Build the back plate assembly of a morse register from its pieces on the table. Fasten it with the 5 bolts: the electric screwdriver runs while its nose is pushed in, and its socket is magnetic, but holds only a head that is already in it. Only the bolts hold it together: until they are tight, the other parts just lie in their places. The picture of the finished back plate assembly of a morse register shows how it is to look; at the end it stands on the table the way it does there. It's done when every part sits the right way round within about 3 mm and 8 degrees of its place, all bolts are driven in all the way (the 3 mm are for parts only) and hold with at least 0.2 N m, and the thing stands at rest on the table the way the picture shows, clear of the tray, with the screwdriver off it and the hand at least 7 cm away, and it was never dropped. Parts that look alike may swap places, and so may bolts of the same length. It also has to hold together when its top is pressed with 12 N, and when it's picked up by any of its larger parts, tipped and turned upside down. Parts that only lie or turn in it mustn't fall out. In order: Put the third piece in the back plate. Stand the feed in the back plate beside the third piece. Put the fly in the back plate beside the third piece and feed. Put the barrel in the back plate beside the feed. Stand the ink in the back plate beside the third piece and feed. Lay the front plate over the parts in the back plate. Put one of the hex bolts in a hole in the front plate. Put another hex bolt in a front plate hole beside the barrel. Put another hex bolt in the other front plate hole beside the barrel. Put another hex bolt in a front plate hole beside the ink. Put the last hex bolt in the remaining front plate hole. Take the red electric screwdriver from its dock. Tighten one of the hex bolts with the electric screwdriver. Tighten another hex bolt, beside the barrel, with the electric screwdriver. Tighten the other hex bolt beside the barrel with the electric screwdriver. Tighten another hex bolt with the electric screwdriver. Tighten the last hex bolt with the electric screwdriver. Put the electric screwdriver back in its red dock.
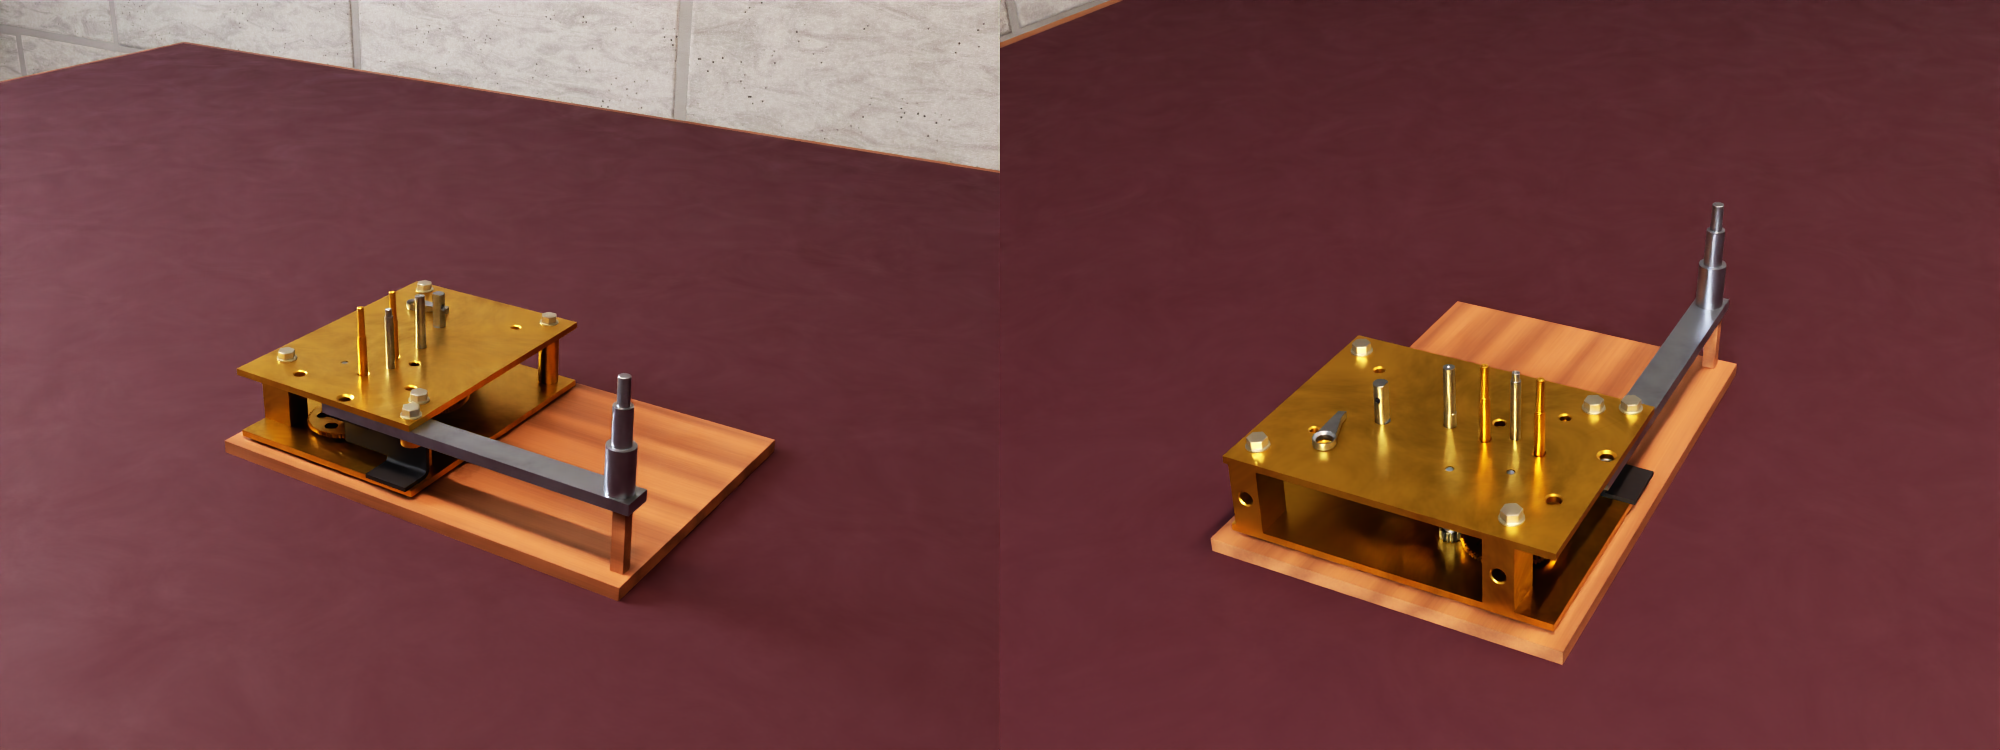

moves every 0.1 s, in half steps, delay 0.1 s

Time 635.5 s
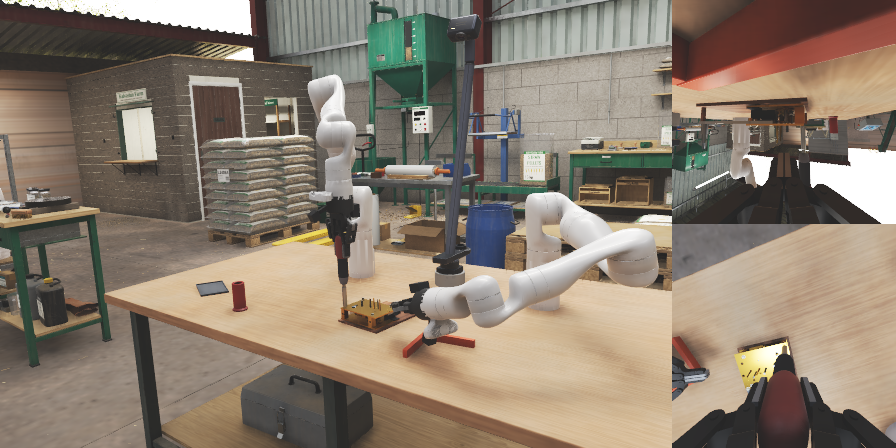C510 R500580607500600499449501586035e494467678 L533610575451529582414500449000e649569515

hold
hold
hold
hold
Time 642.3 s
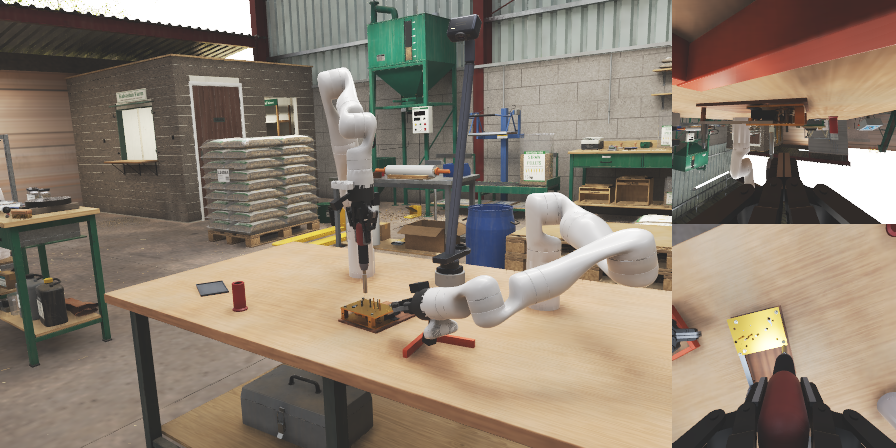C510 R515575622500600500449500586035e501460691 L533610575451529582414500449000e649569515

R493506495498500501500
R496504498
R499504498
hold
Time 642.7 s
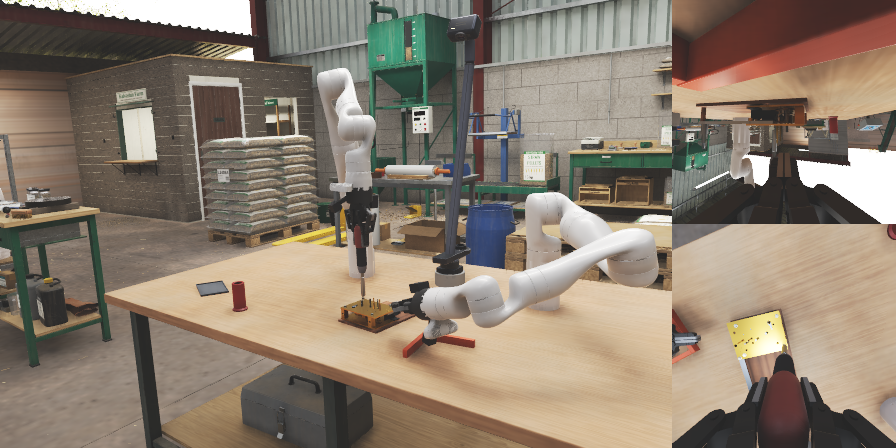C510 R514576621499600499449501586035e501460691 L533610575451529582414500449000e649569515

R500504500
R500502500
R500504500
R502504499
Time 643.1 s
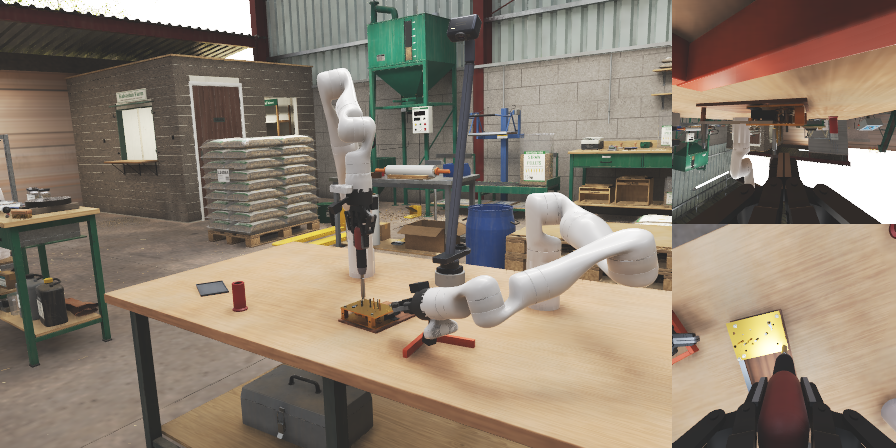C510 R514577621499600499449501586035e501460690 L533610575451529582414500449000e649569515

R500506500
R500508500
R500510500
hold
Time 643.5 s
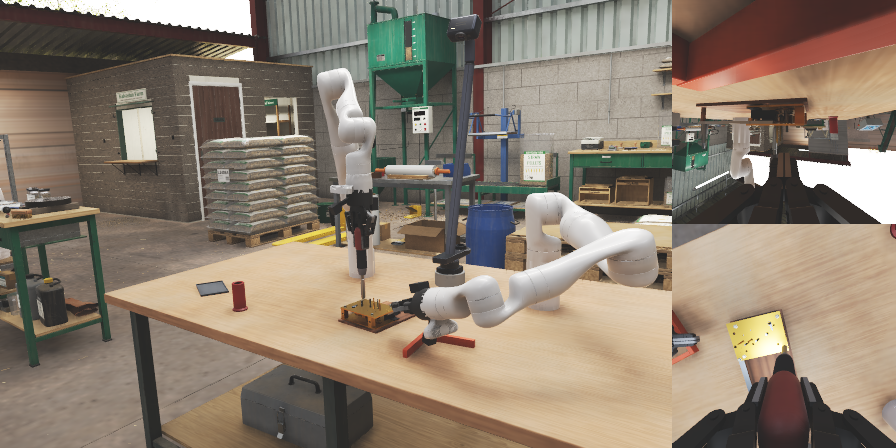C510 R514578620499600498449501586035e501461690 L533610575451529582414500449000e649569515

R500510503
R500510503
R498508501
R498510501
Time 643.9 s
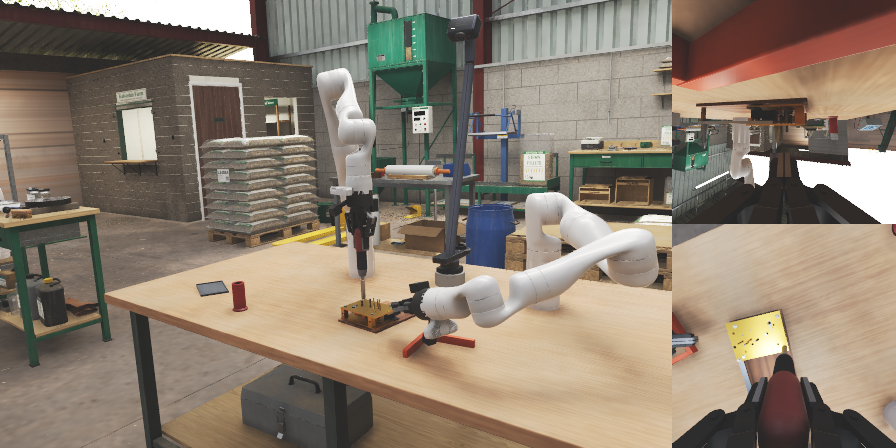C510 R514579621499600498449501586035e501461689 L533610575451529582414500449000e649569515

R498512501
R498512501
R500512500
R501512502
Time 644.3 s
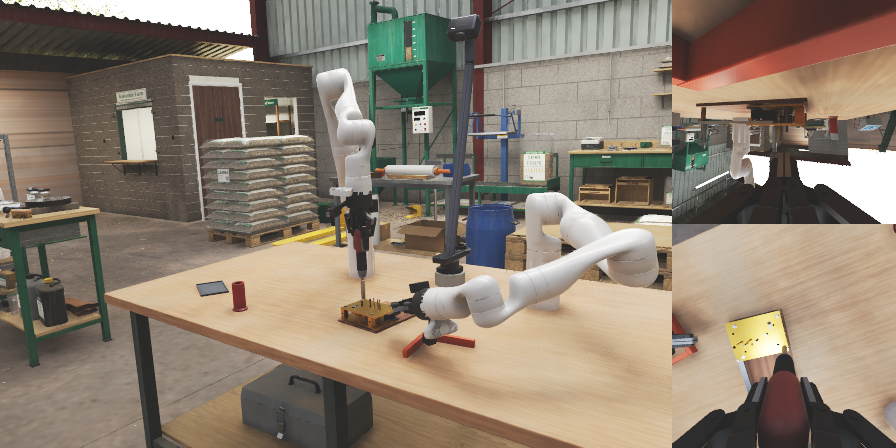C510 R514579620500600499449501586035e500461689 L533610575451529582414500449000e649569515

R501514502
hold
R500514500
R498516501
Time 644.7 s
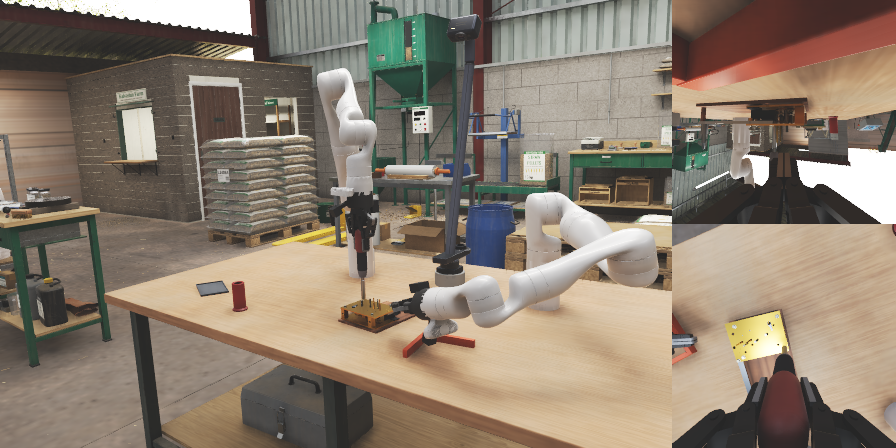C510 R514579620499600499449501586035e500461689 L533610575451529582414500449000e649569515

hold
hold
R500516503
R500518503
